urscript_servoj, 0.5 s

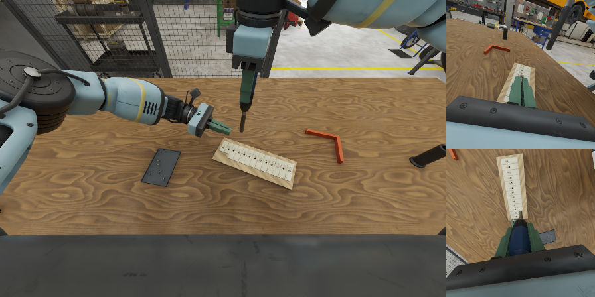R joints 137 19 -82 91 106 -103 2, 487 -53 1066, 0 0 -100, -96 30 0, 28. L joints 127 13 -142 67 -144 -66 51, 542 -15 879, -31 -92 -22, -95 31 1, 2. Torso joints 369. Base. Head 0 55. Camera 200 0 1259, 57 0 -82, 0 -100 0
servoj([2.3843, 0.3329, -1.4321, 1.5862, 1.8558, -1.7919, 0.0330]) # right
rq_move(189) # right
servoj([2.2101, 0.2244, -2.4741, 1.1672, -2.5198, -1.1561, 0.8903]) # left
rq_move(249) # left
set_torso([0.369])
set_base([0.000, 0.000, 0.0000])
set_head([-0.0011, 0.9590])

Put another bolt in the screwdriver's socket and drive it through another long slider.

servoj([2.3094, 0.3458, -1.4610, 1.6337, 1.7967, -1.7383, 0.0466]) # right
rq_move(255) # right
servoj([2.0620, 0.0679, -2.4408, 0.9315, -2.5991, -1.4847, 0.9031]) # left
rq_move(243) # left
set_torso([0.376])
set_base([0.000, 0.000, 0.0001])
